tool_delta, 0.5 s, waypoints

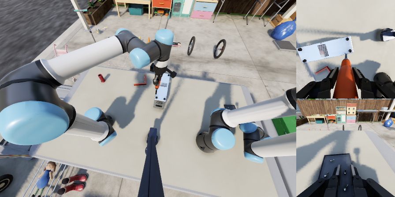R 780 809 307, 14 47 87, 99 0 -16, 22. L 65 509 413, 0 100 -1, -43 -1 -90, 42. Camera 846, 0 87 49, 100 0 0

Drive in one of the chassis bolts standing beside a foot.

R500500500 L502496502500500500490
